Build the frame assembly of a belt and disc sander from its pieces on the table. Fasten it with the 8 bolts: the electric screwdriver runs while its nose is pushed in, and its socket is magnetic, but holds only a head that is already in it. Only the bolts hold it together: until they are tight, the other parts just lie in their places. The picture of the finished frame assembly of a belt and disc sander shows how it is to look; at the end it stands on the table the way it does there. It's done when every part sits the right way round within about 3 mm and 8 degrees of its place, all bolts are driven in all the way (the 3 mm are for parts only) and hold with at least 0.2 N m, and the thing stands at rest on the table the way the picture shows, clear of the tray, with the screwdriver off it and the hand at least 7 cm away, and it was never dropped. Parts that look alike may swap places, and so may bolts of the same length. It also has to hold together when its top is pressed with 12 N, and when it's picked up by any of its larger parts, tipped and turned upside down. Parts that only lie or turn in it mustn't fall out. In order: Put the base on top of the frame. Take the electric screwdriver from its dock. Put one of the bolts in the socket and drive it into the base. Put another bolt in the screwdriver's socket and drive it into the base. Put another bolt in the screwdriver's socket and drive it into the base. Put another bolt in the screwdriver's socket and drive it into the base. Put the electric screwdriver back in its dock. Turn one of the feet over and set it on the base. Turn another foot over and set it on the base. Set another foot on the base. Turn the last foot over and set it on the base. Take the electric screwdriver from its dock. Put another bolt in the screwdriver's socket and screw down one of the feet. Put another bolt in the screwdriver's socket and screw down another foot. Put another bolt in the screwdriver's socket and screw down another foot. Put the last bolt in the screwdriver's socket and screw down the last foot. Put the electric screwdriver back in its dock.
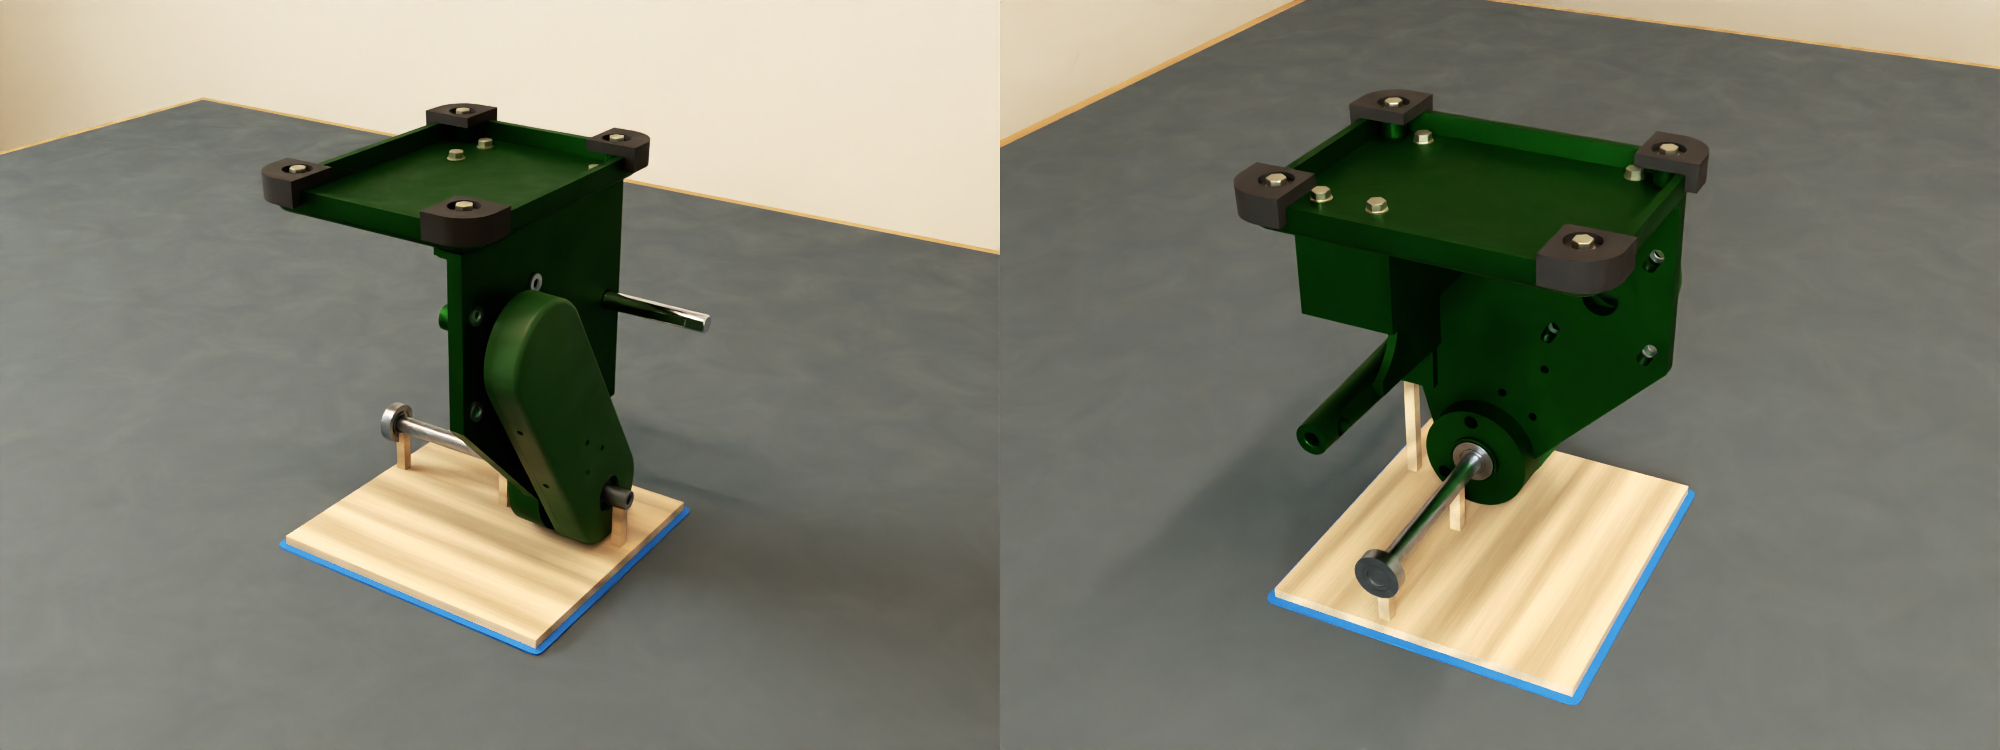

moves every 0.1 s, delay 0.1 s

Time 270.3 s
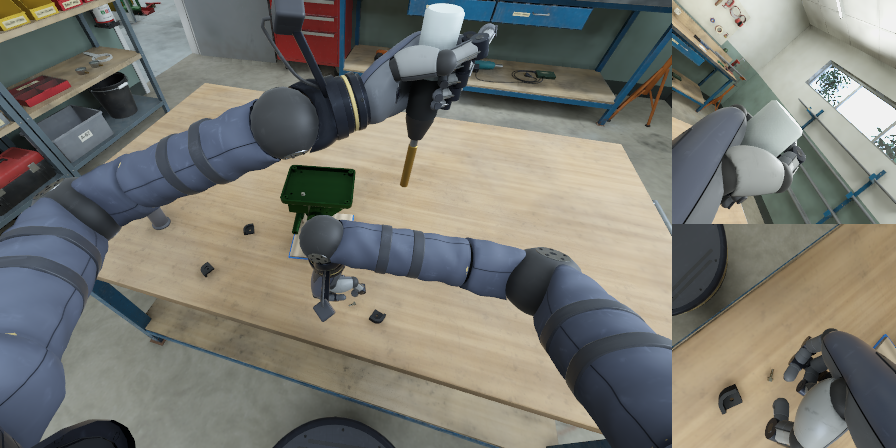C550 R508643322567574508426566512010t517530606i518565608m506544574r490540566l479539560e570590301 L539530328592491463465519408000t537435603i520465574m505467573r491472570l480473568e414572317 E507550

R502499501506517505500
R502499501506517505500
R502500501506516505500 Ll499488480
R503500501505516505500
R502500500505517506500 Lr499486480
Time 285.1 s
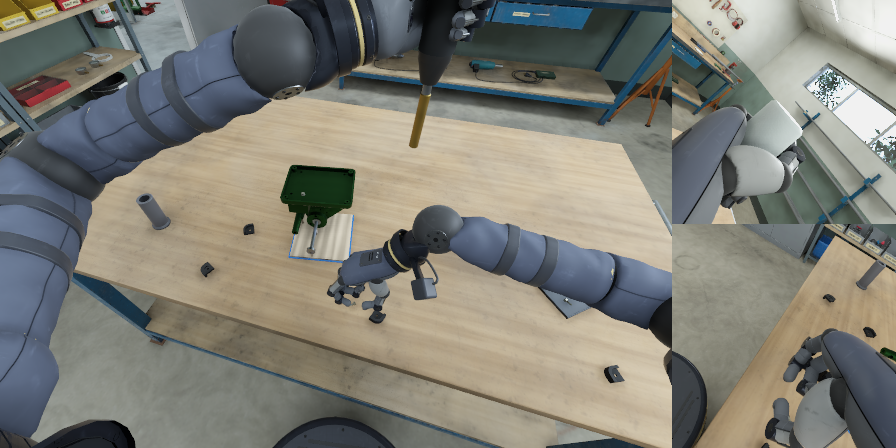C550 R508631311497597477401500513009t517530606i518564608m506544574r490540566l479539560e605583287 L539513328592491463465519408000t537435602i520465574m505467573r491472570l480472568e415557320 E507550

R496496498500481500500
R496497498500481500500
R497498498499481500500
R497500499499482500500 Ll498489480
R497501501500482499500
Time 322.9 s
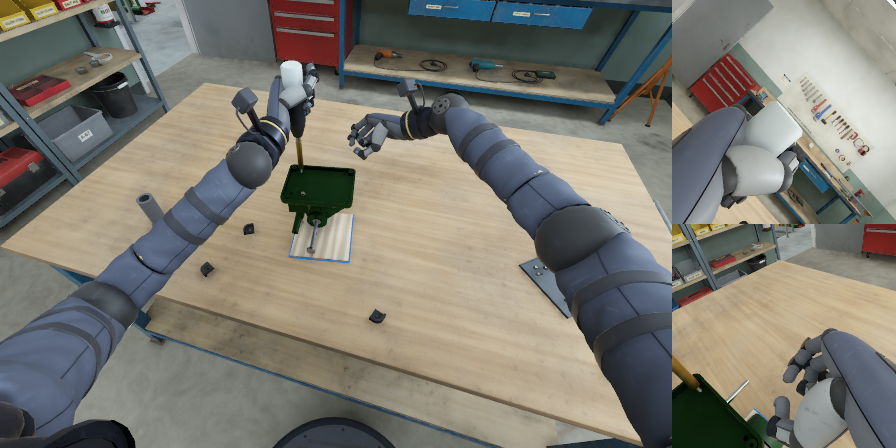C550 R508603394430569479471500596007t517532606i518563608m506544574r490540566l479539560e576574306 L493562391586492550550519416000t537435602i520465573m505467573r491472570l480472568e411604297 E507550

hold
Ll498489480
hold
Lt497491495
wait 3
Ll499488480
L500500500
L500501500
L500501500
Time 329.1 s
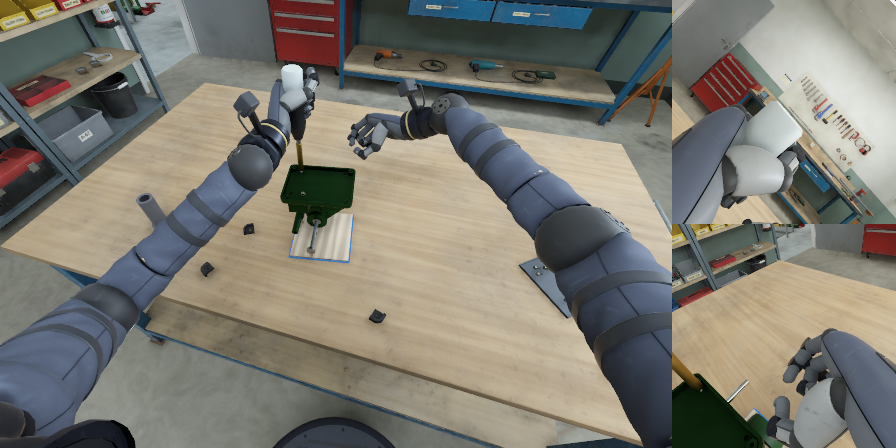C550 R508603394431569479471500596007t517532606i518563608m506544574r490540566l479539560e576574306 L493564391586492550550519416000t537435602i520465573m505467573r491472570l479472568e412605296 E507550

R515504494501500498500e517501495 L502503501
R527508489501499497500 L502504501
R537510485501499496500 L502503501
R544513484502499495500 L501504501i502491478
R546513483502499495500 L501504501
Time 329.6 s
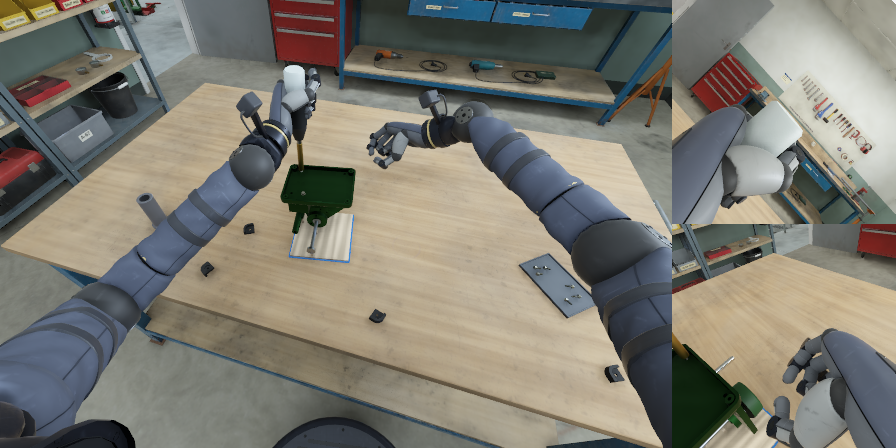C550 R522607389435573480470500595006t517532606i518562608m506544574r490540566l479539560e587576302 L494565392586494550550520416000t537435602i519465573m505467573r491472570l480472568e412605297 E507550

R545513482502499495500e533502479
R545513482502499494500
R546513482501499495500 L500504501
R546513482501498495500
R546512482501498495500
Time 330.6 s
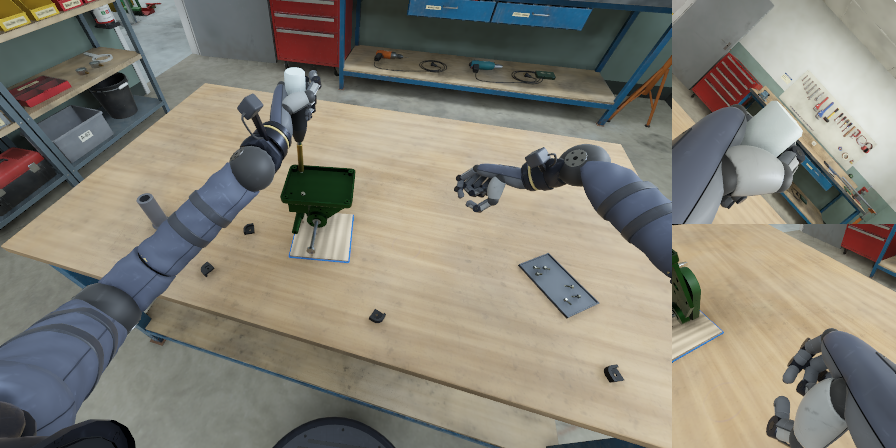C550 R574622368452586484467499594006t517532606i518562608m506544574r490540566l479539560e618578277 L494566392586494550550520416000t537435602i519465573m505467573r491472570l480472568e412605297 E507550

R546514482502499494500 L500504501
R545514482501499494500
R545515482501499495500
R545517482502499495500e510497484
R544517482502499494500
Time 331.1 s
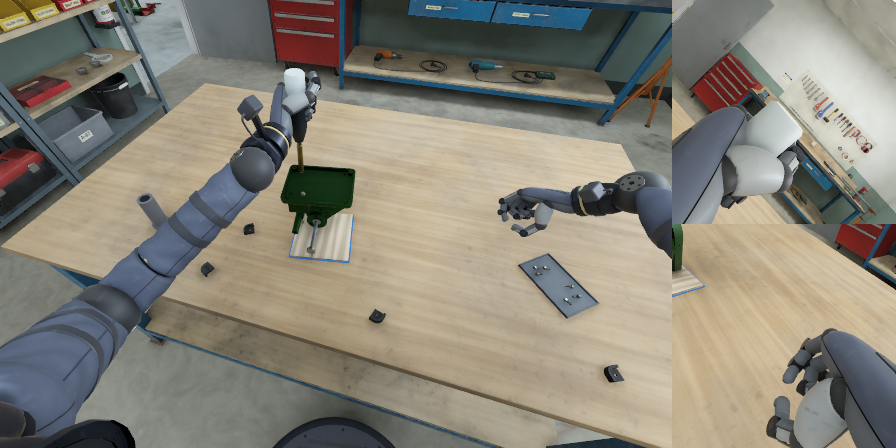C550 R602631357463592487465499594006t517532606i518562608m506544574r490540566l479539560e626578264 L494566392586494550550520416000t537435602i519465573m505467573r491472570l480472568e412606297 E507550

R544518482502499494500 L500504501
R543518483502499495500
R543519483501499495500
R543520483501499494500
R540521484502499494500 L501504501
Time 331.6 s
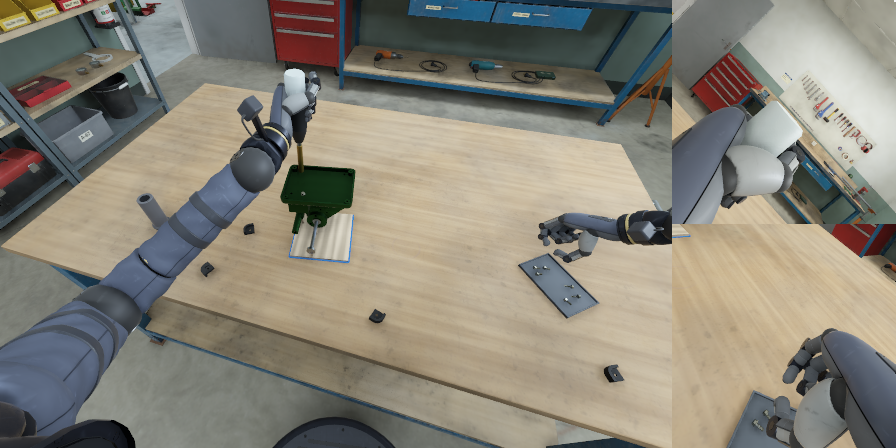C550 R624641348472595489463499593006t517532606i518562608m506544574r490540566l479539560e628579258 L494566392586494550550520416000t537435602i519465573m505467573r491472570l480472568e412606296 E507550

R533523486501499496500
R523522490501499497500
R511518496
R503513500 L501504501
hold
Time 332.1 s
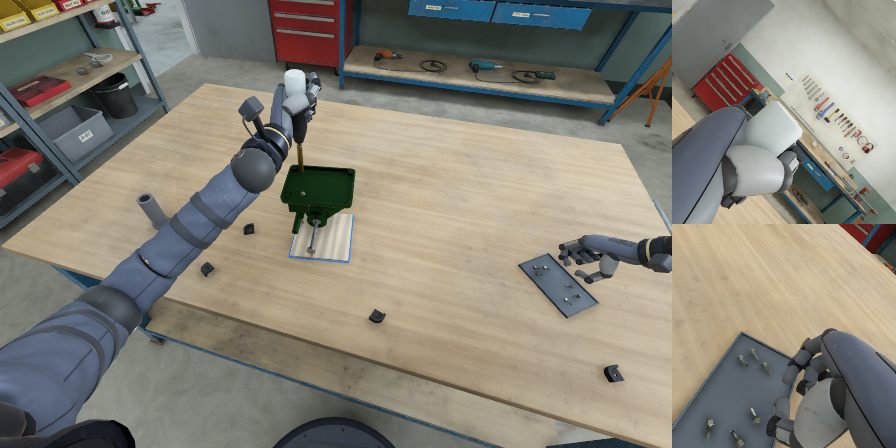C550 R638651342477597491462499592006t517532606i518562608m506544574r490540566l479539560e626582259 L494566392586494550550520416000t537435602i519465573m505467573r492473569l480472568e412606296 E507550

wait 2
Lm500488482r498485482
hold
L500502502
L499500501
L499499500
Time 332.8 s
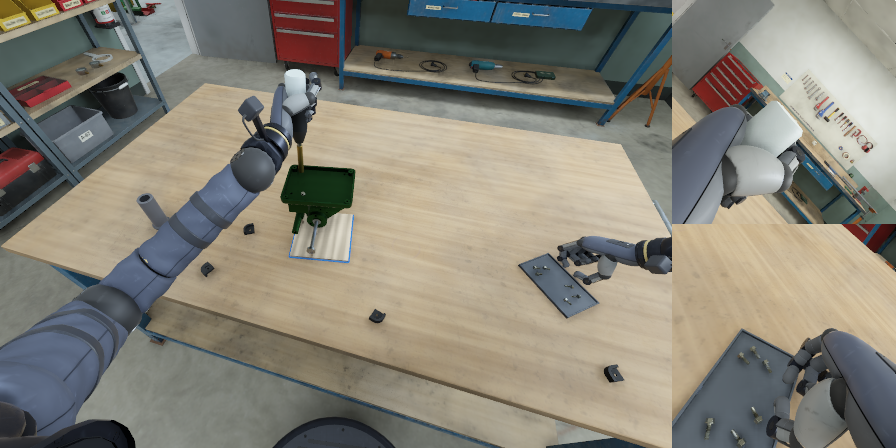C550 R638652342477597491462500592006t517532606i518562608m506544574r490540566l479539560e626583260 L494566392586494550550519416000t537435602i519465573m506467573r492473569l480472568e412606296 E507550

L498499500r498485483
L498498500
L498499500i502491478
hold
hold
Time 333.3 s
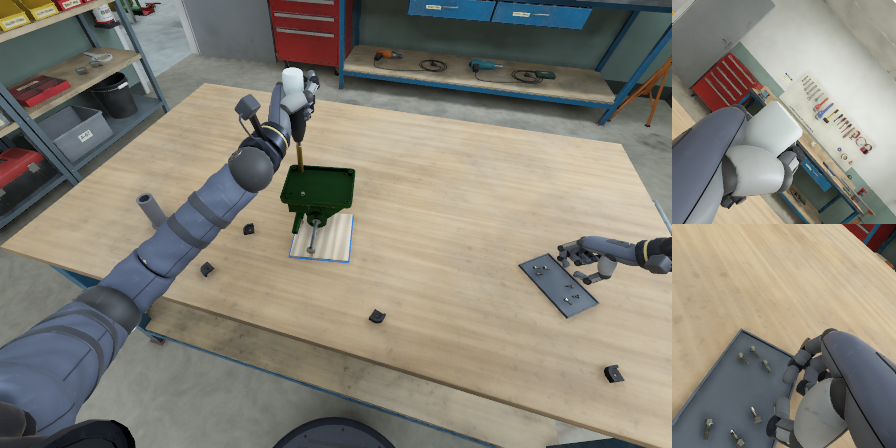C550 R638652342477597491462500592006t517532606i518562608m506544574r490540566l479539560e626583259 L493565391586493550550519416000t537435602i519465573m506467573r491473569l480472568e412606296 E507550

hold
hold
hold
hold
Lr498485484
hold
hold
hold
Ll499488481
hold
hold
hold
Lr498486482
hold
Ll498489480
hold
hold
hold
hold
hold
Lr499486481
Ll499489480
hold
Lr498486481
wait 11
Li503491478
hold
hold
Li502491478
Lm499488482r499486480
hold
hold
hold
Lm500488482
hold
hold
hold
Lr498486480
hold
hold
hold
hold
hold
Lr498485482
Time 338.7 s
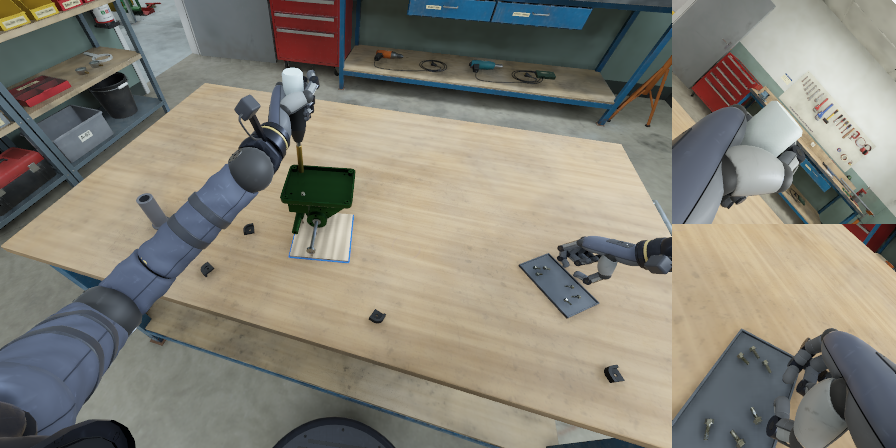C550 R638652342477597491462500592006t517532606i518562608m506544574r490540566l479539560e626583259 L493565391586493550550519416000t537435602i519465573m505467573r491472570l480472568e412606296 E507550

hold
hold
hold
Lr498485483
hold
hold
hold
hold
hold
Lr498485483
hold
hold
Lr498485484
Lm500488483
hold
Lr498485484
Li501491478
hold
hold
hold
Li502491478
hold
hold
Lr498486482
hold
hold
hold
hold
hold
hold
Lr499486482
hold
hold
Lr498486481
hold
hold
hold
hold
hold
hold
Li502491478
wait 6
Lr499486481
hold
hold
hold
R499499500500502500500t500499500i499501500
R498494502500506500500e507492490 L500498500
R497489503500511500500i500501500 L500497500
R495489504500515500500 L500492499
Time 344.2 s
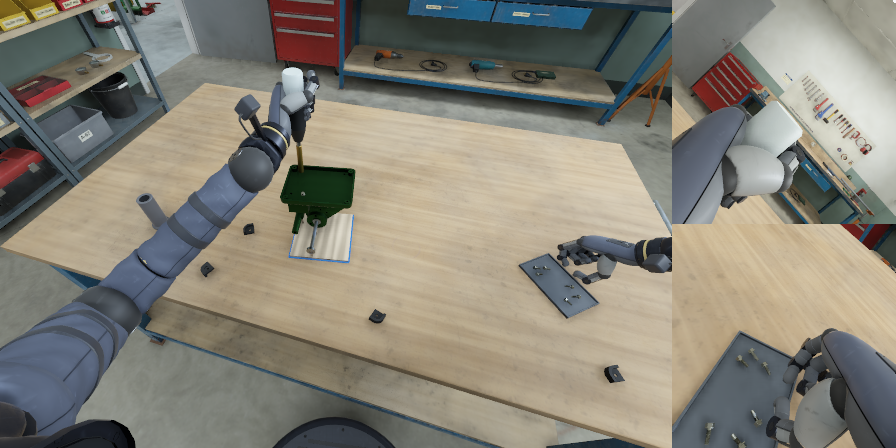C550 R637651343477597492468500595007t517531606i518563608m506544574r490540566l479539560e628580255 L493565391586493550550519416000t537435602i519465573m505467573r492472570l480472568e412606296 E507550

R494493504500517500500 L500487499
R494495505500517500500 L500482499r498486480
R493497505500516500500 L500480497500501501500e490483510
R494503505500514500500 L501475488500506501500
R495508503500510500500 L501472477499510500500t497491495
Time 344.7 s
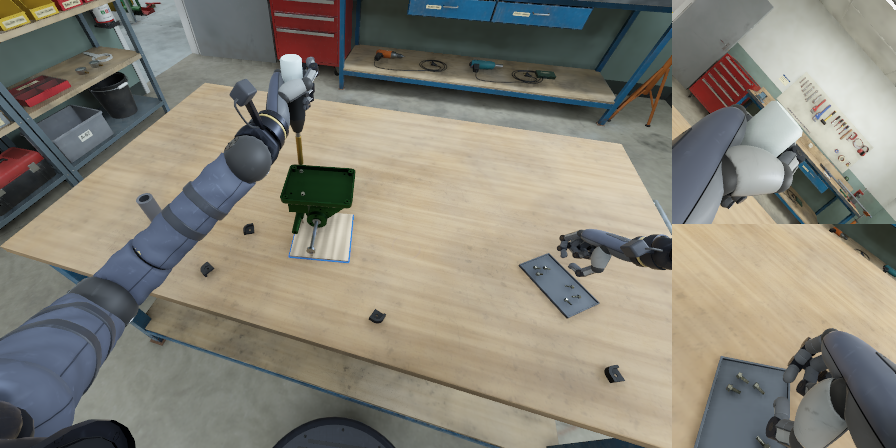C550 R634648346476597498495500600008t517531606i518563608m506544574r490540566l479539560e631576249 L493558391587492549550519415000t537435602i519465573m505467573r491472569l480472568e410602299 E507550

R497510501 L502474467499513500500i503491478r498485482
R499510500501501500500 L503479462500514501500
R500506500 L503483463500514501500e470473495
L503487469499512501500
L502493482499508501500i502491478r498485483
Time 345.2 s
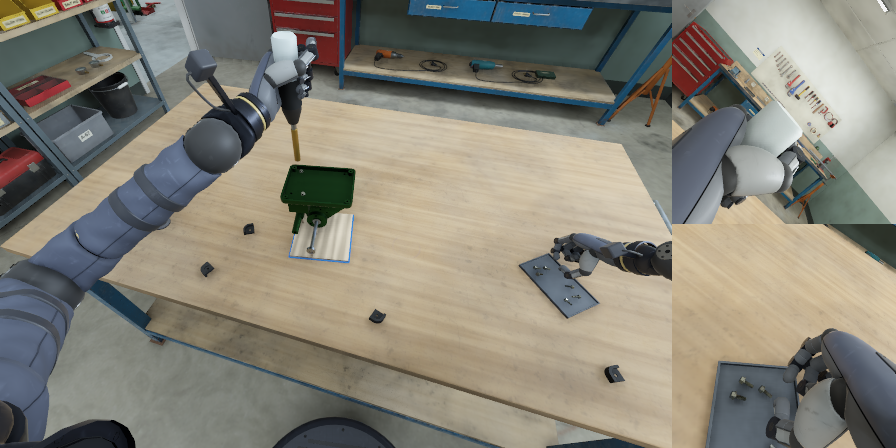C550 R633652347476597501504500600008t517531606i518563608m506544574r490540566l479539560e631578249 L495545371596491526528518406000t537435603i520465573m505467573r491473568l480472568e394588298 E507550

L500497494
hold
Lt497491494
hold
L500499499
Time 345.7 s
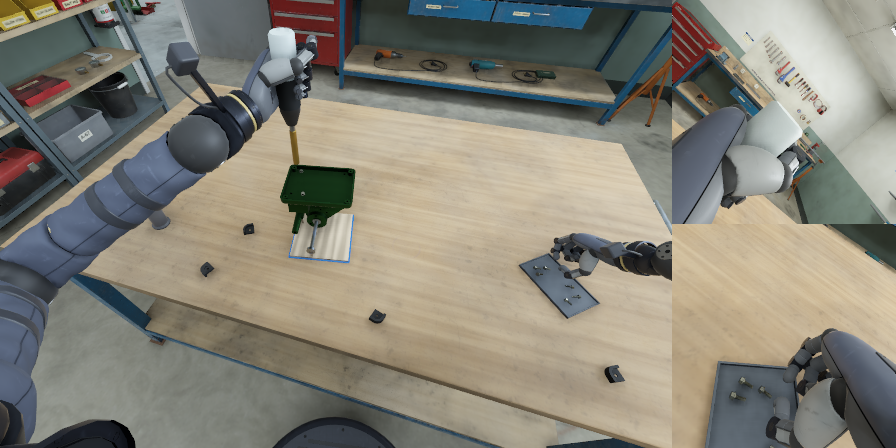C550 R633652347476597501504500600008t517531606i518563608m506544574r490540566l479539560e631578249 L495544368597492522523518404000t537435602i520465573m505467573r491473568l480472568e392586297 E507550

Lt497491494r498484484
hold
hold
R500500499 Lt497491494
hold
hold
hold
Ll499489479
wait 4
Lr498484484
Lt497491495
hold
Lm501488482
hold
Lt497491494
hold
hold
Lm500488482
hold
R500500500 Lr498484485
R498502500
R496505500500499500500
R494509500500498500500 Lr498485483
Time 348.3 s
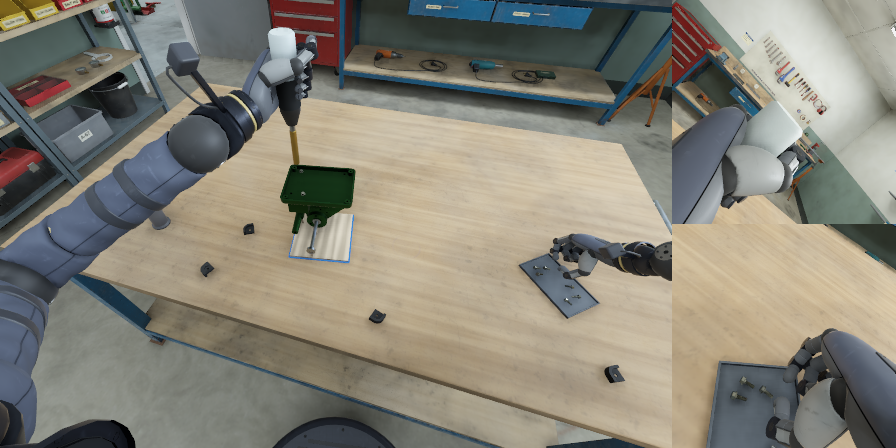C550 R632653347476597501504500600008t517531606i518563608m506544574r490540566l479539560e631578249 L495544368597492522523518404000t537435602i520465573m506467573r491471570l480472568e392586297 E507550

R494510500500498500500 Lm500488483l499489480
R495510499
R497508499
R499505500 Lm499488483
R500502500
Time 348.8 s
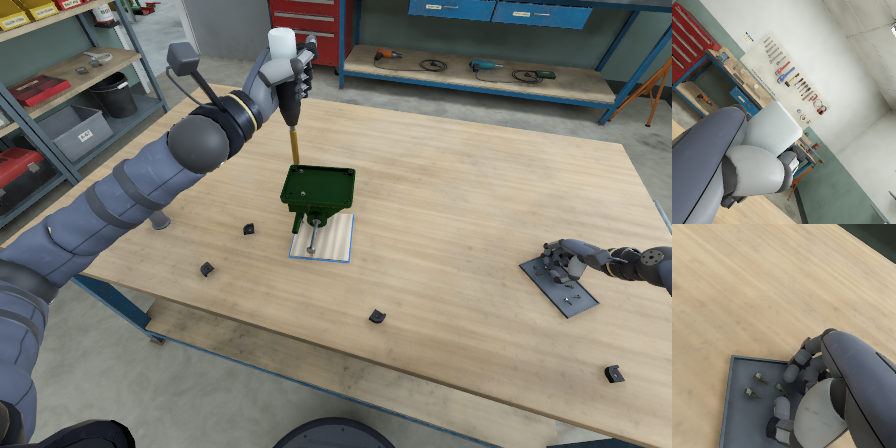C550 R630658347476597501502500600008t517531606i518563608m506544574r490540566l479539560e629581251 L495544368597492522523518404000t537435602i520465573m506467573r491471570l480472568e392586297 E507550

Lr498486482
hold
Rt500505500i500495500
hold
hold
Ri500495500
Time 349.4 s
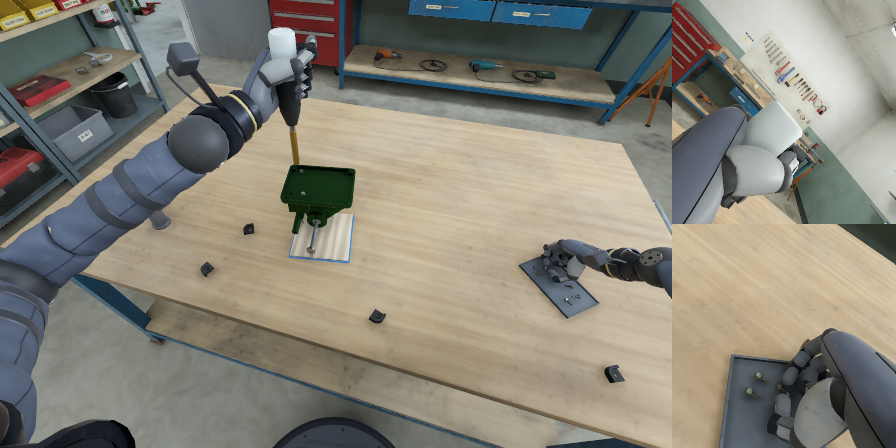C550 R630658347476597501502500600001t517535606i518559608m506544574r490540566l479539560e629581251 L495544368597492522523518404000t537435602i520465573m505467573r491472570l480472568e392586297 E507550

Ri500495500 Lm500488482r499486482
Rt500501500i501495500
Rt500502500i500495500
Rt500503501 Lr498486481
Ri500497500
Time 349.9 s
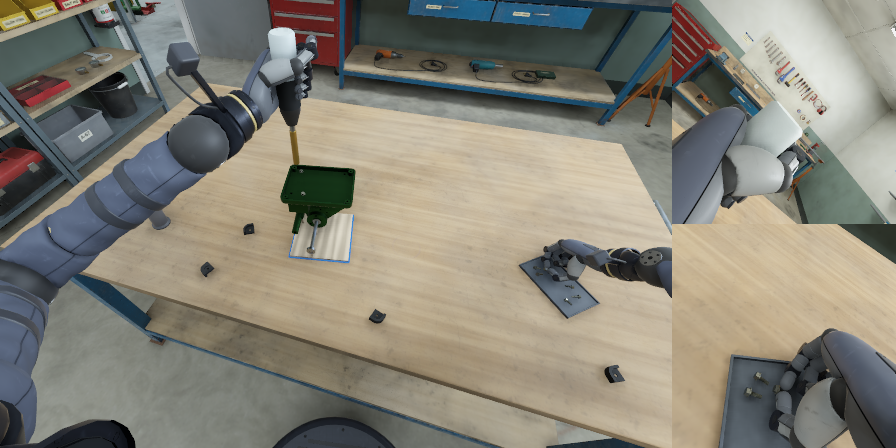C550 R630658347476597501502500600000t517537606i519553608m506543574r490540566l479539560e629581251 L495545368597492522523518404000t537435602i520465573m505467573r491472570l480472568e392586297 E507550

Rt500501500
Rt501501499i501497498r500500499l500500499 Lm500488483
R500498500t501502498i501496497m500500498r500500497l500500498
R500495500t501503498i501495497m500500497l500500497
R501491500t500504498r500500497
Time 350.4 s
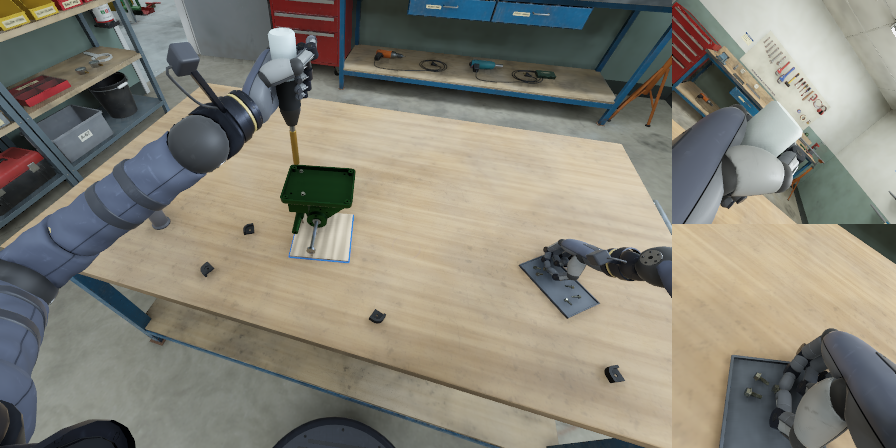C550 R630658347476597500502500600000t518538606i519552608m506544573r490540565l479539558e629581250 L495545368597492522523518404000t537435602i520465573m505467573r491472570l480472568e392586297 E507550

R501488499t500505498m500500497r500500497l500500498
R500487499i501495497m500500497r500500497l500501498 Lr499486481
R499490499t500506497i501494496m500500497r500500497l501501498
R500495499t500507497i501493496m500500497l501501498
R500498500t501507496m500500497r500501498l500501498
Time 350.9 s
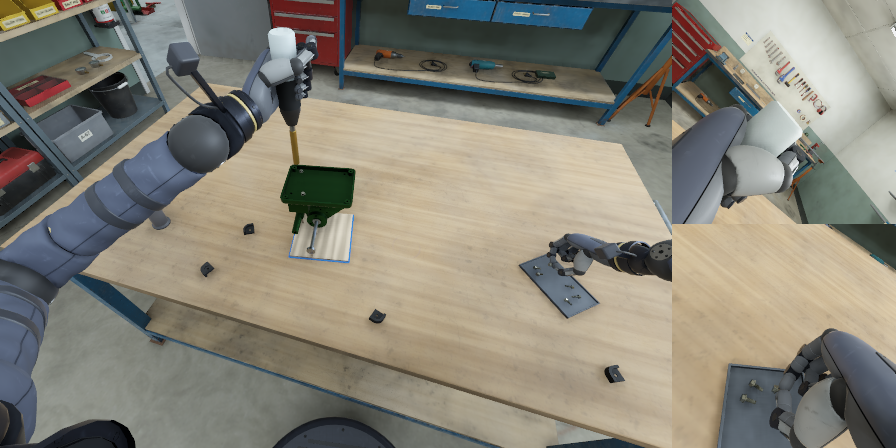C550 R630652347476597501502500600000t518538606i519552608m506544568r490540560l479540555e631578249 L495544368597492522523518404000t537435602i520465573m505467573r492472570l480472568e392586297 E507550

Rt501508496i502492495m500500497r500501498l500500498
Rm500500497r500501498l500500498
Rm500501498r500501498l500501498
Rm500501498 Lr498486481l498489480
Rr499501498
Rr499501499l500501499
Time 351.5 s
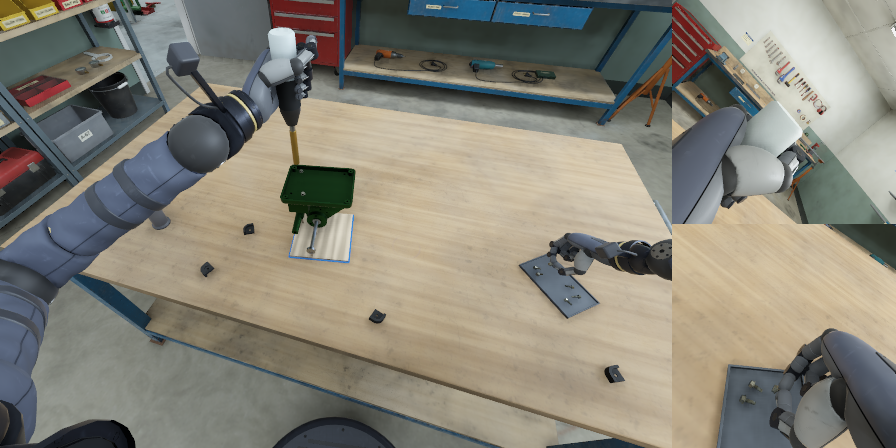C550 R630652347476597501502500600000t518538606i519552608m506545563r490542556l478542551e631578249 L495545368597492522523518404000t537435602i520465573m505467573r491472570l479472568e392586297 E507550

Ll499489480
Rr500501499
Lm501488483
hold
hold
Lm500488483
Lr499486480
hold
hold
Lr498485482
hold
hold
hold
Lr498485483
Lm499488483
hold
hold
hold
Lr498484483
Lr498484484
Lm500488483
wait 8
Lr498484484
Rt500508496
hold
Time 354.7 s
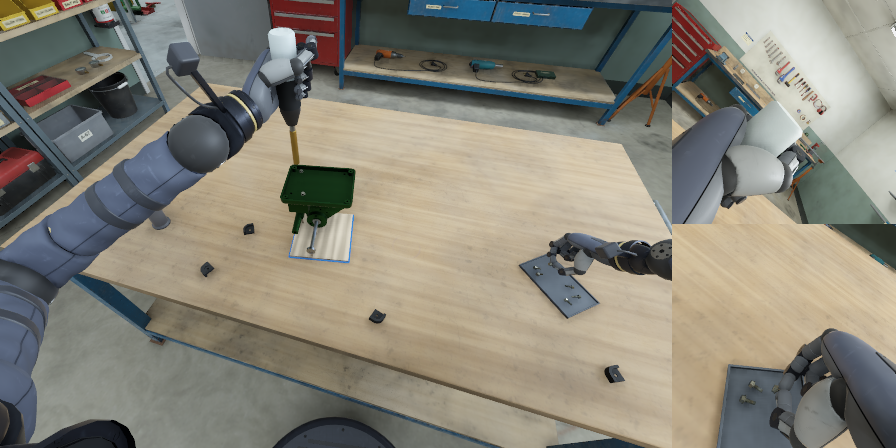C550 R630652347476597501502500600000t518538606i519552608m506545563r490543556l478542551e631578249 L495545368597492522523518404000t537435602i520465573m505467573r492473569l480472568e392586297 E507550

R497496501499499501500t501510494i502490493 L503499497m501488483
R487487506497497506500t501514491i503486490 L512500490500503501500l499489480
R477479511496496511500 L523500481500506501500
R470477514495494513500t502515491 L531501474500509501500
R467478515494493515500 L537502470500510500500e515503510
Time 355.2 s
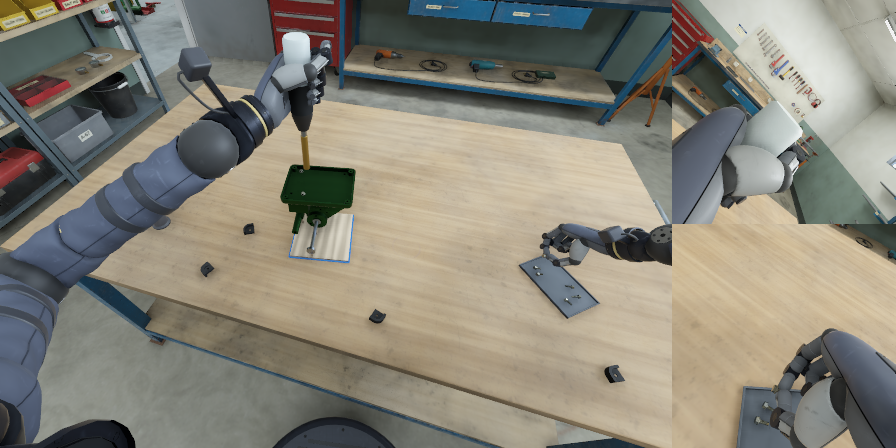C550 R622646350465594495497505600000t518538606i519552608m506545563r490543556l478542551e630578252 L503545362598492516517518403000t537435602i520465573m506467573r492473569l480472568e395587298 E507550

R464480513494493516500 L538502469500510500500
R463482512494493516500 L538502469501511501500m500488482r498484484
R462483510493493516500e487502525 L537502468501511501500
R461484508493493516500 L537501468500510501500i501491478
R462485506494494516500 L537501468500510501500
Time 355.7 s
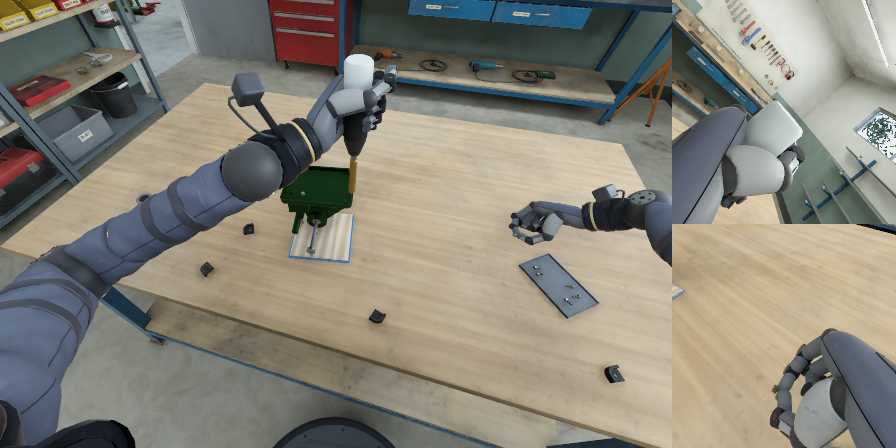C550 R599634356439575476479514597000t518539606i519552608m506545563r490543556l478542551e622581268 L526546343599491494496518402000t537435602i519465573m506467573r492472569l480472568e408592305 E507550

R461486504494494516500 L535501470500510501500m500488483r497484485e523498512
R460487502494493515500 L530502475500509501500i502491478
R459487499494493515500 L522502482500506501500
R458488496493493516500 L510501491500503501500
R458489494493493516500 Lm499488483r498485483
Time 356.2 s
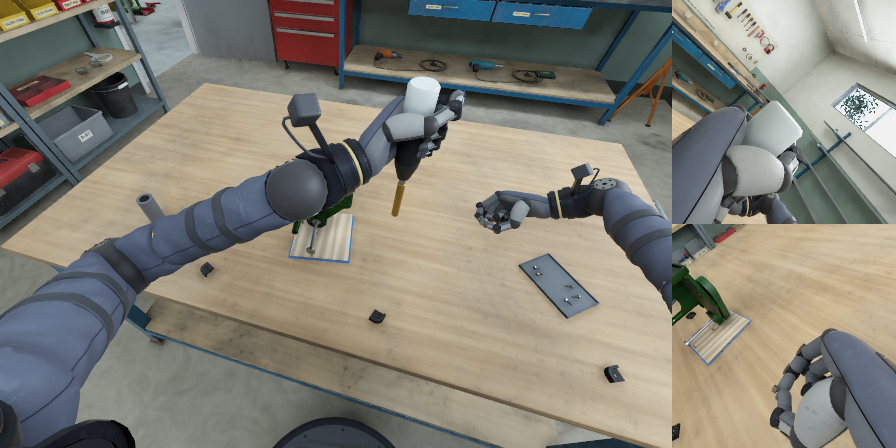C550 R578627357425554461464516592000t518539606i519552608m506545563r490543556l478542551e615584276 L540548331598491481483518403000t536435602i519465573m506467573r491471570l479472568e418594309 E507550

R459489492494493516500
R460488490494493516500e489510505
R460487489493493516500 Lr499485483
R461487487493493516500
R461487485494494516500 Lr499486482
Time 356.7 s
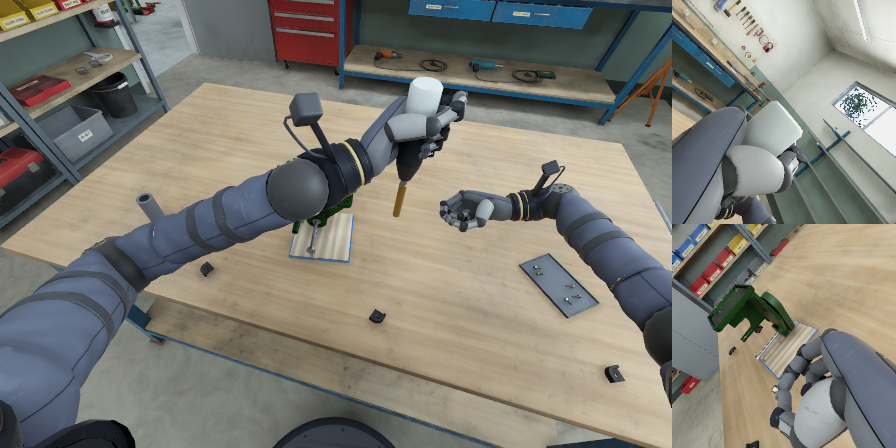C550 R555619351420523445447514584000t518539606i519552608m506545563r490543556l478542551e608590280 L540547331598491481482518403000t536435602i519465573m505467573r491471570l479472568e418594309 E507550

R461486483494494515500 Lm500488482
R461486482494493515500
R462486481494493516500
R464485480493493516500
R467484481494494514500e480524491
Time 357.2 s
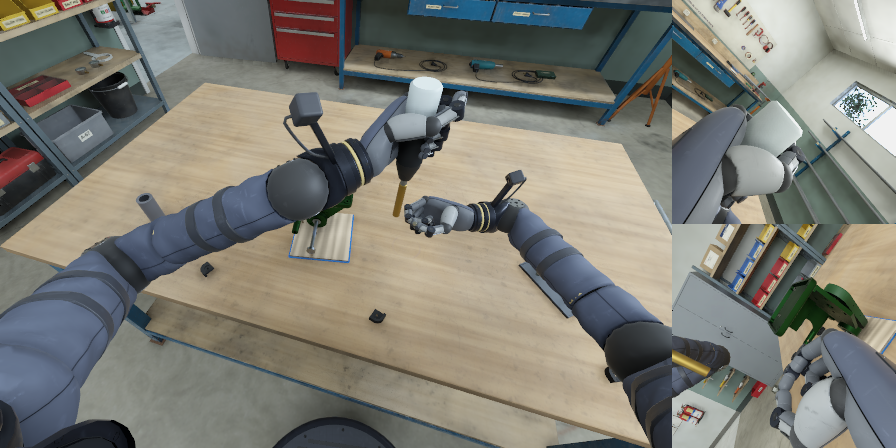C550 R534610341425493434434505575000t518539606i519552608m506545563r490543556l478542551e601600278 L540547331598491481482518403000t536435602i519465573m505467573r491472570l479472568e418594309 E507550

R473482484496496511500
R481482487497498507500 L500499499m500488483r498486482
R489484491499499503500
R495489495
Li503491478r498486481
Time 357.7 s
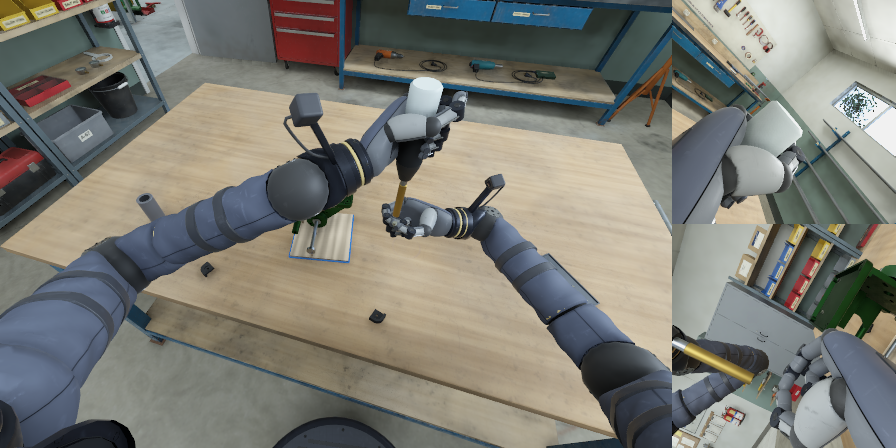C550 R523600334431479431429500571000t518539606i519552608m506545563r490543556l478542551e596607274 L540548331598491481483518403000t536435602i519465573m505467573r491472570l479472568e418594309 E507550

R500499499
hold
Lt498491495
hold
hold
hold
Lt497491494i502491478
Lm501488483
Lr499485483
Lt497491494
hold
Lm500488483
hold
hold
Lr498484484
hold
hold
Lm499488483
hold
hold
hold
Lt496491494r497484484
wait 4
Lr498484484
Lt497492495m500488482
hold
R500498499
R500495499
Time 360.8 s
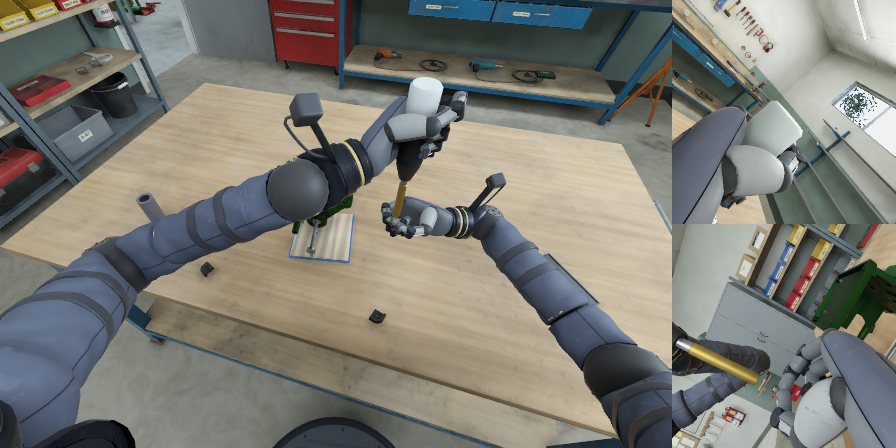C550 R523600333431479431429500571000t518539606i519551608m506545563r490543556l478542551e596607274 L540548331598491481483518403000t536435602i520465573m505467573r491473569l479472568e418594309 E507550

R500493500
R500492500
R500493500 Lm501488483
R500494499
R499496499 Lr498484484
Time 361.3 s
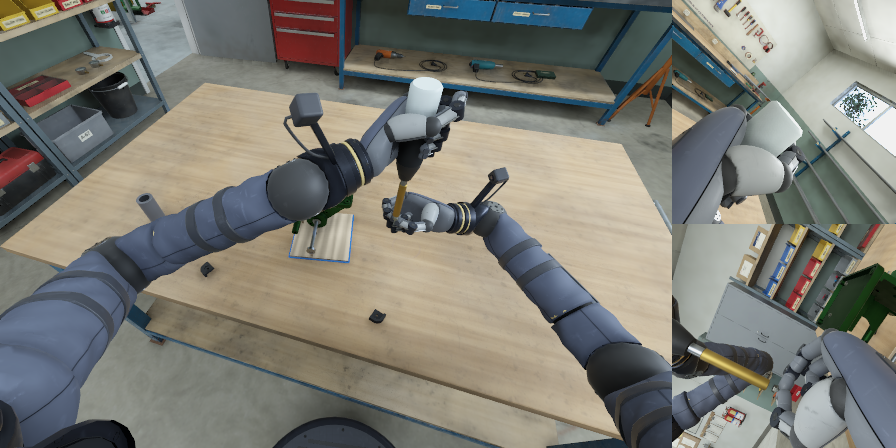C550 R523597334431479431429500571000t518539606i519551608m506545563r490543556l478542551e597607274 L540548331598491481483518403000t536435602i520465573m505467573r491473569l479472568e418594309 E507550

R499497500
hold
R499499500
R499499499 Lm500488483
hold
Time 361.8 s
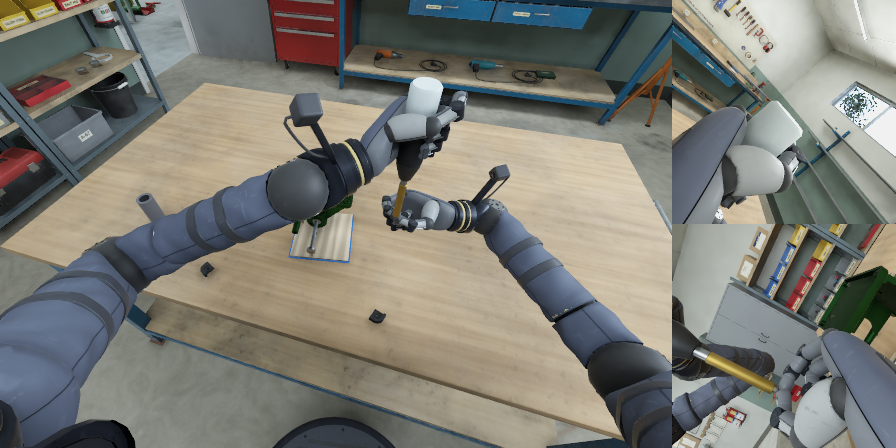C550 R523595334431479431429500571000t518539606i519551608m506545563r490543556l478542551e597606274 L540547331598491481483518403000t536435602i520465573m506467573r491473569l480472568e418594309 E507550

R500499498
R501499499
Lr498484485l498489480
R500499501
Lm499488482
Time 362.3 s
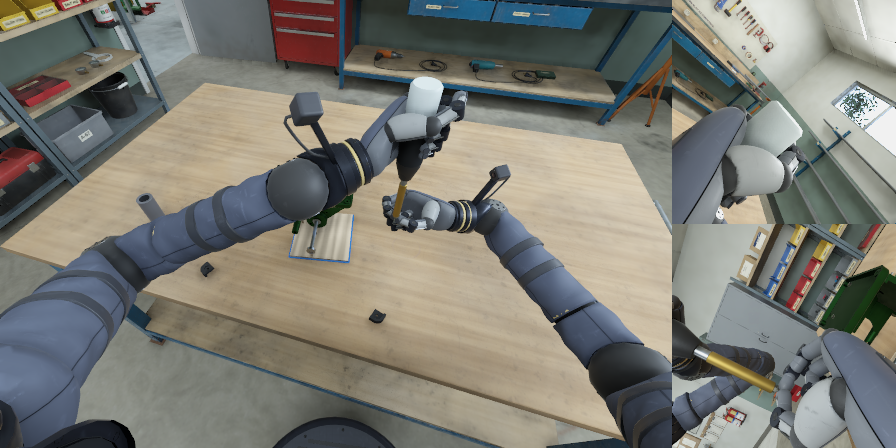C550 R523595333431479431429500571000t518539606i519552608m506545563r490543556l478542551e597606274 L540547331598491481483518403000t536435602i520465573m506467573r491472569l479472568e418593309 E507550

R499499500 Ll499489480
hold
Lt498492495r499485483
R500499499
hold
hold
Lm500488483r498486482
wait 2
Lt497492495
R500499500500503500500 L500500500500497501500
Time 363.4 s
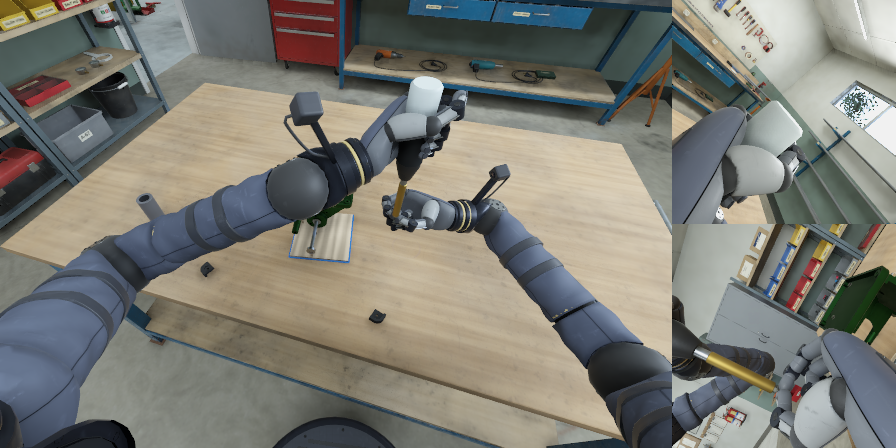C550 R523595333431479431429500571000t518539606i519552608m506545563r490543556l478542551e597607274 L540547331598492481482518403000t537435602i520465573m505467573r491472570l480472568e418593309 E507550

R500498500500509500500 L501500503500491501500
R501498499500514500500t502515490 L501499505500486500500
R501498498500515500500 L501499505500484500500r498486482
R501499497500516500500 L501500505500484500500e523515494
R501499498500516500500 L500500506500484500500
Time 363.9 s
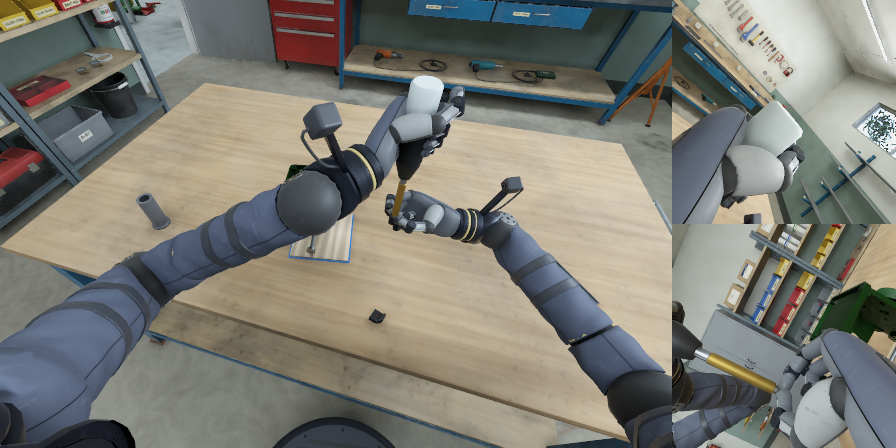C550 R522595334418479447446500584000t517539606i519552608m506545563r490543556l478542551e601609266 L540547334600492501503519402000t537435602i520465573m505467573r491472570l480472568e425600307 E507550

R501499498500515500500 L499500506500484500500r498486481
R501499498500515500500 L499499506500484500500
R501500499500516500500 L499498506500484500500
R500500499500516500500 L498498505500484500500e524506497
R499501498500515500500 L498499505500485501500m500488483r499486481
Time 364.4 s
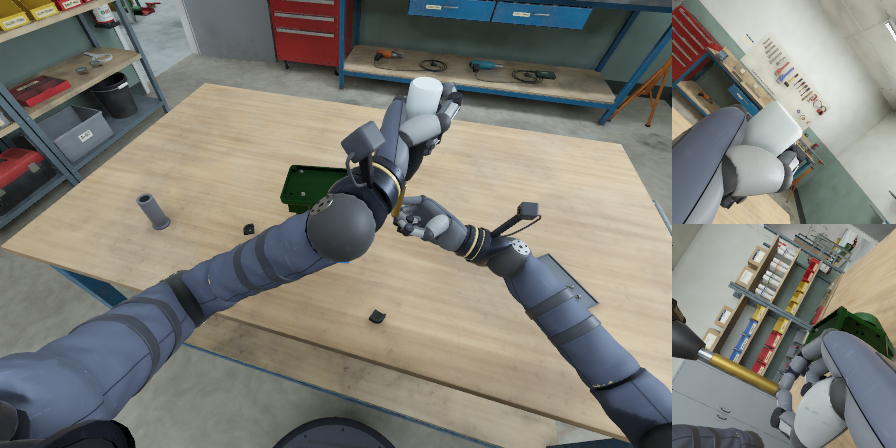C550 R523594335406479474473500596000t517539606i519552608m506545563r490543556l478542551e605612252 L539548339595491531532518407000t537435602i520465573m505467573r491472570l479472567e439608303 E507550

R499501498500515500500 L498499505500485501500
R500500498500513500500 L498499504500487501500
R501499499 L499498501500493501500
Li502491478
R500500501
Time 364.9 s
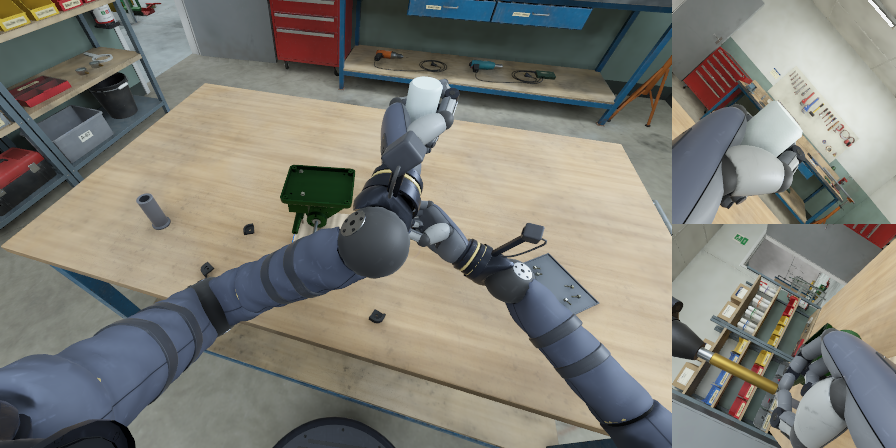C550 R523594335402479493493500600000t517539606i519551608m506545563r490543556l478542551e606615243 L538547342586491550551518416000t537435602i520465573m505467573r492473569l479472567e449610301 E507550

Lt496492495
Lr498485483
hold
hold
hold
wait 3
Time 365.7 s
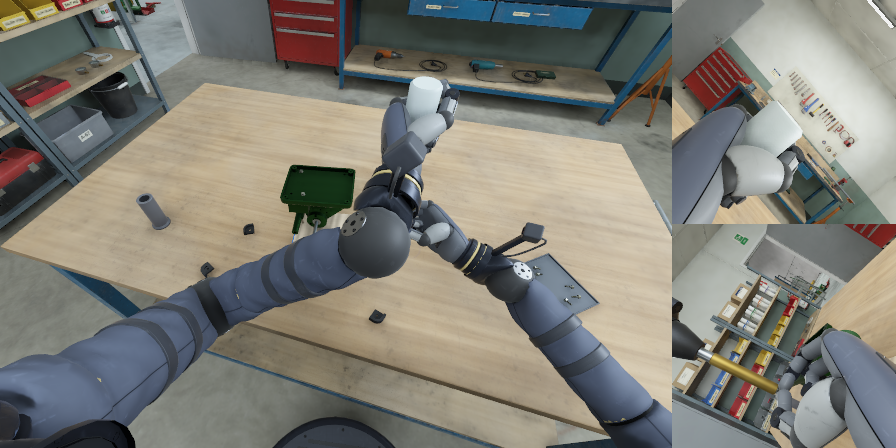C550 R523594335403479493493500600000t517539606i519551608m506545563r490543556l478542551e606615243 L538547342586491550550518416000t536435602i519465573m505467573r492473569l479472567e449610301 E507550

Lt497492495
Lr498484484
hold
hold
Rt503515490
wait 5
Lt498492495
hold
R500501500t501508496i501493496 Lm501488483
Rt499500500i500499500
Rt500498500i500501500
R500500499t500497500i500503500 Lr498484484
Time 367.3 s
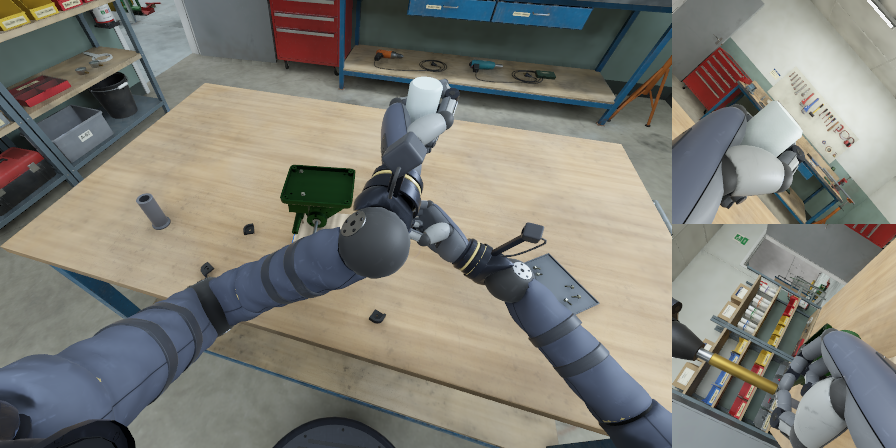C550 R523595335403479493493500600000t517538607i519552609m506545563r490543556l478542551e606615243 L538547342586491550550518416000t537435601i519465573m506467573r492472569l479472567e449610301 E507550

Rt500496500i500505500 Lm500488483
Rt500493501i499510500m500500502r500499502l500499501 Ll499489480
Rt500496500i499508500m500500506r500497503l501497503
Rm500500507r500498506l500499504
Rm500500506r500499504l500499503 Lt497492495
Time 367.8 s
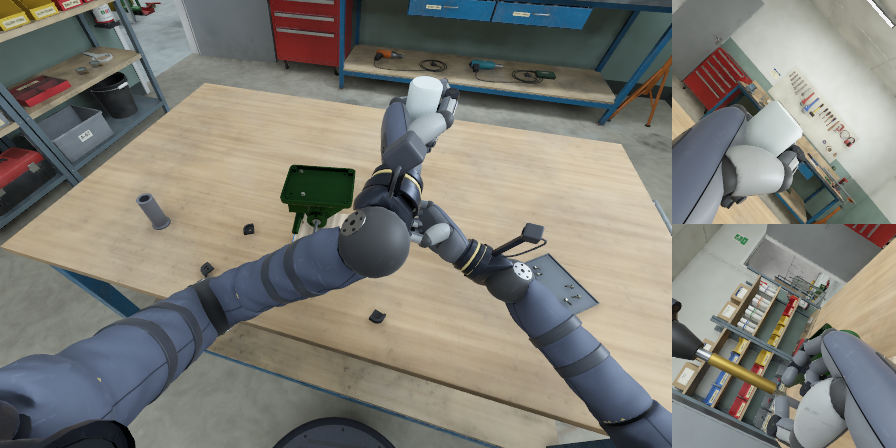C550 R523595335403479493493500600006t517532607i518561608m506544566r490541558l478540553e606615243 L538547342586491550550518416000t537435601i519465573m506467573r492472569l480472567e449610301 E507550

Rm500499505r500500503l500499506
Ri500500499m500499504r500500502 Lm500488483
Rr500500502
R501502500m500500502r500500502
R504505500r500500502
